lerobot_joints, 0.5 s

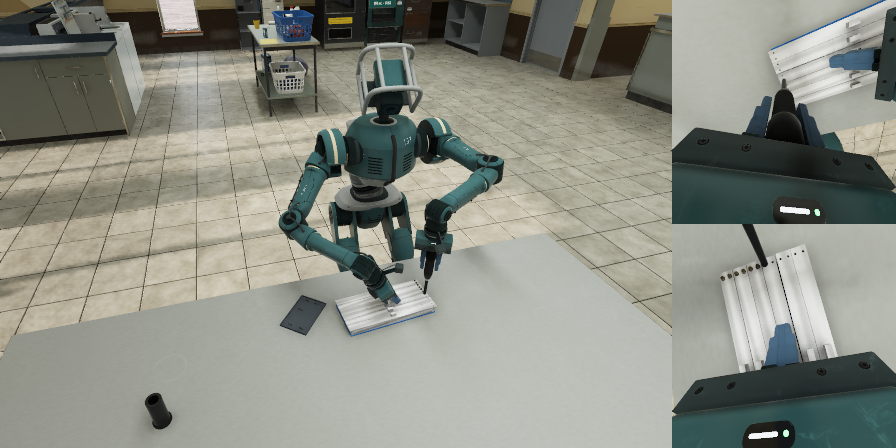R joints 54 37 -63 80 -87 68 -61, 516 -118 41, 1 59 -81, 100 0 1, 0. L joints 93 9 -97 74 -85 84 35, 504 -7 153, 1 0 -100, -50 -87 0, 35. Torso joints 357. Base. Camera 1366 -572 999, -79 23 -57, 28 96 0
{"right_j1.pos": 54.2, "right_j2.pos": 37.2, "right_j3.pos": -63.2, "right_j4.pos": 79.6, "right_j5.pos": -86.8, "right_j6.pos": 67.7, "right_j7.pos": -60.7, "right_grip.pos": 0, "left_j1.pos": 93.4, "left_j2.pos": 8.6, "left_j3.pos": -97.4, "left_j4.pos": 74.1, "left_j5.pos": -85.0, "left_j6.pos": 84.1, "left_j7.pos": 34.9, "left_grip.pos": 31, "t1.pos": 357.2, "forward.pos": 0.0, "left.pos": 0.0, "turn_left.pos": 0.0}

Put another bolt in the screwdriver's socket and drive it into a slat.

{"right_j1.pos": 54.2, "right_j2.pos": 37.2, "right_j3.pos": -63.4, "right_j4.pos": 79.6, "right_j5.pos": -87.0, "right_j6.pos": 67.9, "right_j7.pos": -60.5, "right_grip.pos": 0, "left_j1.pos": 95.0, "left_j2.pos": 8.4, "left_j3.pos": -96.4, "left_j4.pos": 73.5, "left_j5.pos": -83.6, "left_j6.pos": 86.2, "left_j7.pos": 34.4, "left_grip.pos": 0, "t1.pos": 356.9, "forward.pos": -0.1, "left.pos": -0.2, "turn_left.pos": 0.0}
